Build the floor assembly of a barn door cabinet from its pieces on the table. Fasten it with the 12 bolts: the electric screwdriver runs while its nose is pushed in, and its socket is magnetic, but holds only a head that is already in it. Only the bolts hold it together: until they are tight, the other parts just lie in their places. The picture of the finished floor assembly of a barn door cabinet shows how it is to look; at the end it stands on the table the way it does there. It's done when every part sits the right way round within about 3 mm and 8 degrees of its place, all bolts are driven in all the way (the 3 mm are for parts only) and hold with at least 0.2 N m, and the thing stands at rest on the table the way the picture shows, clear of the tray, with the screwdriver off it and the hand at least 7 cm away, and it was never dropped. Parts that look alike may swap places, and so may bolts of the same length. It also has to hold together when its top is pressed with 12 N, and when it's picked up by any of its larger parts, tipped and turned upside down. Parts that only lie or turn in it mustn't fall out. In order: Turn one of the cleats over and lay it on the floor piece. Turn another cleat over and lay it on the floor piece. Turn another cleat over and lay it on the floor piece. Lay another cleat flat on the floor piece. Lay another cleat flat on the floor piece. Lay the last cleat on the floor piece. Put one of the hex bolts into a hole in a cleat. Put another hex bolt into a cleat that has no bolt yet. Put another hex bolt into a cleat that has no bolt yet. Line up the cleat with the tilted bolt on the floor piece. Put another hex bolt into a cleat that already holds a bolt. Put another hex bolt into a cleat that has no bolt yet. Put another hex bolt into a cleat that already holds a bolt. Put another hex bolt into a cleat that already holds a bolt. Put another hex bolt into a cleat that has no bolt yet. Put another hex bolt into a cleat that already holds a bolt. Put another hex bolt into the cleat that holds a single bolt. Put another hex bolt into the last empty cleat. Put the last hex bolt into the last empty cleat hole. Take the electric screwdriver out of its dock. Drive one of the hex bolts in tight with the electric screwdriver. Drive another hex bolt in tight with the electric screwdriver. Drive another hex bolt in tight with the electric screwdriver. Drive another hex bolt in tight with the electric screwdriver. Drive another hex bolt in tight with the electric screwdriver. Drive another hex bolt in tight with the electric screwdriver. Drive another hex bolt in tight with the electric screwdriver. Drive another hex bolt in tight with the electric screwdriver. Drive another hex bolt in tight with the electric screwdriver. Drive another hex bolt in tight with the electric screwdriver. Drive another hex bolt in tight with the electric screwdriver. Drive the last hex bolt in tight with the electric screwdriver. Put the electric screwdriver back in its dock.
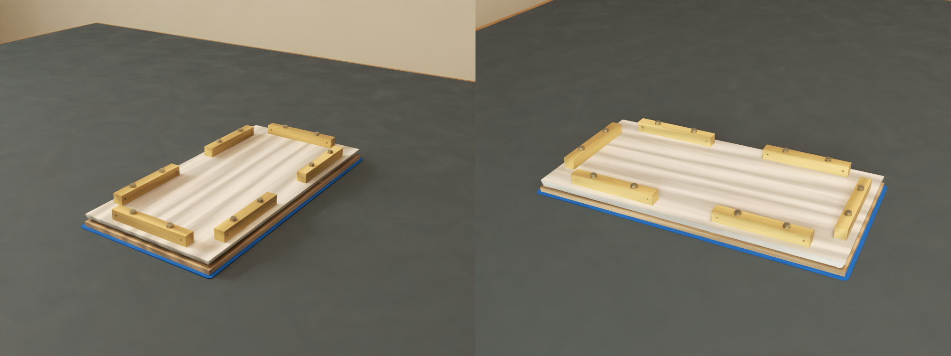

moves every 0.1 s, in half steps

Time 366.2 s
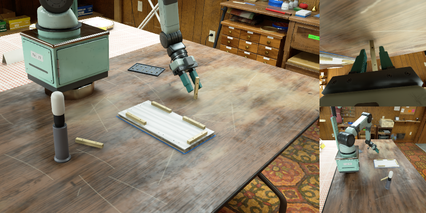C528 R545653585543571444579499561036e499534607

R502500500500538500500
R502500500500538500500
R500500500500532500500
R500500500500524502500
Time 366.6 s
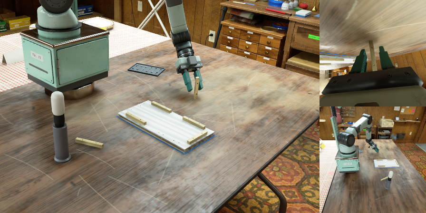C528 R545653586525571434594499535036e501538606

R500500498500514502500
hold
hold
hold
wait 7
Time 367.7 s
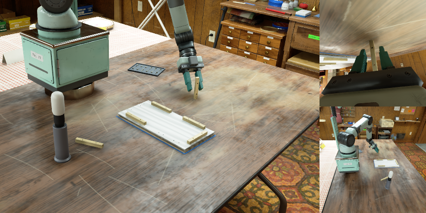C528 R545653586520571433596500529036e501539605

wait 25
R500500500500500500464
hold
R500498500
hold
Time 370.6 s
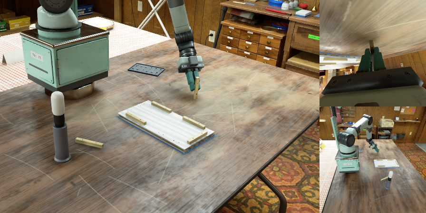C528 R545653586520571433596500529011e501539605

hold
hold
hold
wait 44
R500488498
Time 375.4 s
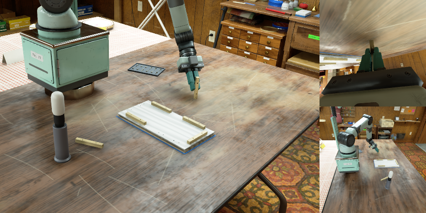C528 R545653586520571433596500529010e501538605

R497470495504502499500
R491464494512504498500
R480472492520508498500
R473482489526512499500
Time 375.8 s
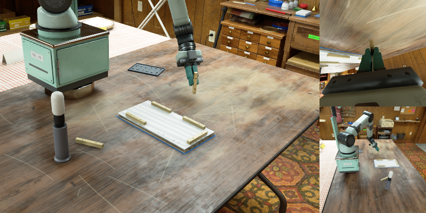C528 R542646584519577439597496525010e499530601

R469486486532514498500
R466488484534516497500
R466492482534516497500
R464494483534518497500
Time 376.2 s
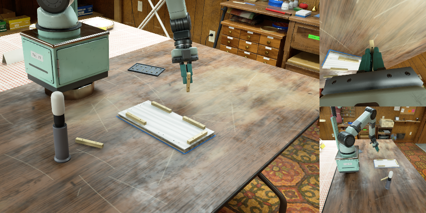C528 R535644581515589457599489513010e495520589

R462496483534518497500
R462496481534518497500
R461498479534518495500
R461500479534518495500
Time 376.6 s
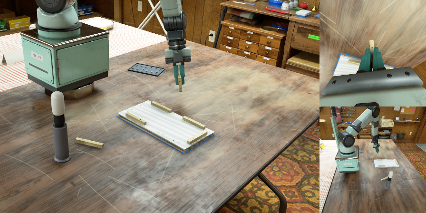C528 R528644577514597478599485497010e489513576

R459502478534518495500
R457502478534518495500
R455502480532520496500
R455502478531520494500
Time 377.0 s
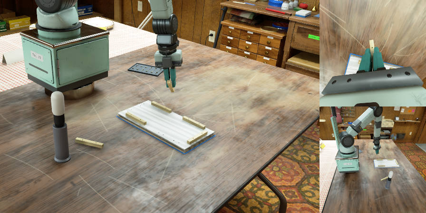C528 R519644572516599499597485480010e484510564

R455502478533520493500e487486494
R455502478533520493500
R456502474531520492500e491500475
R458504472531520492500
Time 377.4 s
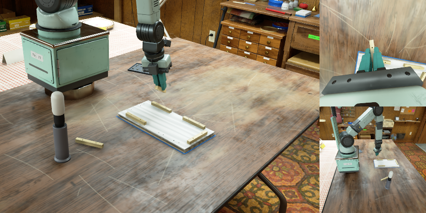C528 R510644567523596519592486463010e481508561

R458502474531520490500
R457504476531520490500
R457508478531520490500
R457510478531520490500
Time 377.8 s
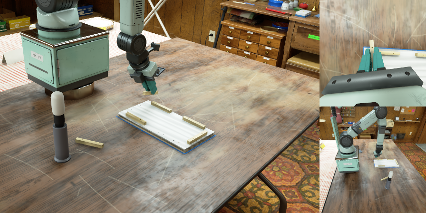C528 R502645563532589533585489449010e476512547

R459508479530518488500
R462508481530518486500
R463510479528518488500
R466516480524516489500
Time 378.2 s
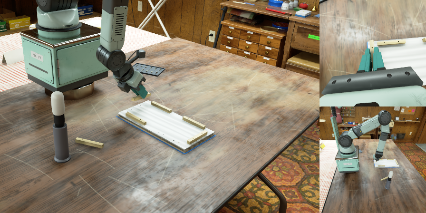C528 R493648558545576547576495435010e470520531

R470522483520512490500
R480526490515508493500
R493528495
R500522500
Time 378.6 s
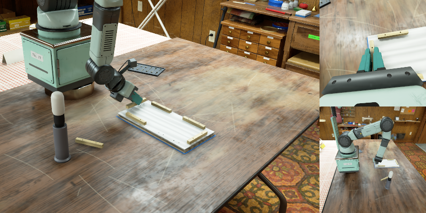C528 R490653556551570551572497431010e466530521

hold
hold
hold
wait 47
R500502498
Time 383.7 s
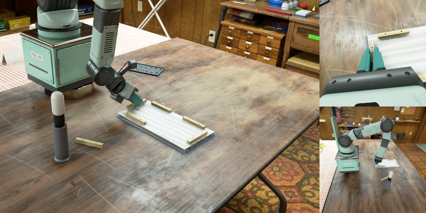C528 R490654556551570550572497431010e467531521

R500504498498500498500
R500504498
R500504500
R500504500
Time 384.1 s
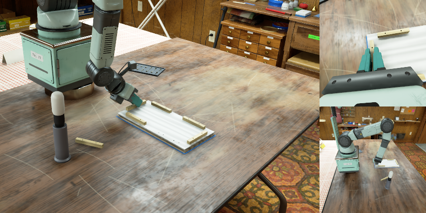C528 R490654556551570550572496431010e467532520

hold
R500502500
R498504498
hold
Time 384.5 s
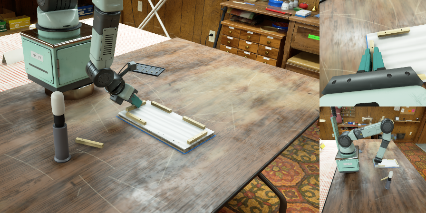C528 R490655556551570550572496431010e467533520

R500502500
R500504500
R500506500
R500508498e509508502
R500500500e500500500
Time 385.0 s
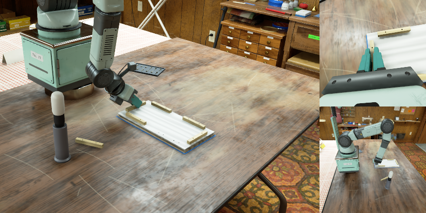C528 R490655556551570550572496431010e467533520

hold
hold
hold
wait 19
R500500498500500500514
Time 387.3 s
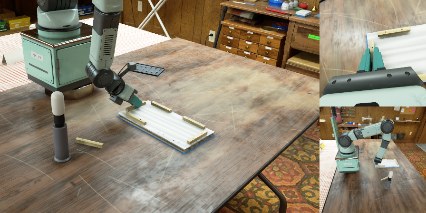C528 R490655556551570550572496431010e467533520

hold
hold
hold
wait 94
R500492502
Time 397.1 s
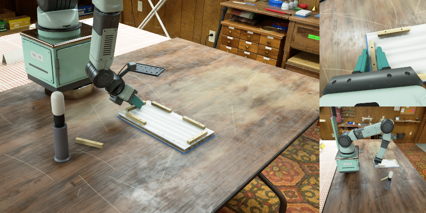C528 R489655555551570550572496431024e467533520

R500474502
R500458498496498503500
R496454491490494512500
R490458482485490519500
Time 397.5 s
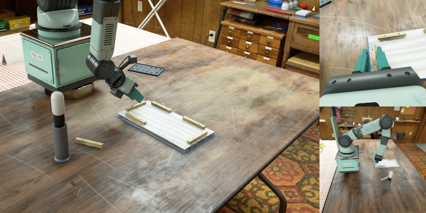C528 R489649555550572549573496432024e466524525

R482466471482486524500
R475476464480482524500
R471482459478478525500
R469488457480474522504
